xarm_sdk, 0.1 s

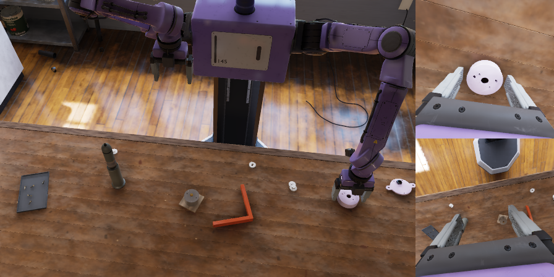R 300 -198 1098, 0 0 -100, 0 100 0, 94. L 466 412 780, 3 3 -100, -4 100 3, 86. Base. Camera 1173 28 1923, -61 -8 -79, -13 99 0
right.set_servo_cartesian([299.9, -198.1, 1098.3, 179.8, 0.2, 180.0])
right.set_gripper_position(850)
left.set_servo_cartesian([465.7, 411.9, 780.0, 178.5, 2.0, -177.7])
left.set_gripper_position(778)
base.move(0.0, 0.0, 0.0)

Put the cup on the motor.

right.set_servo_cartesian([299.9, -198.2, 1098.3, 179.8, 0.2, 180.0])
left.set_servo_cartesian([465.6, 411.8, 780.0, 178.4, 2.5, -177.7])
left.set_gripper_position(723)
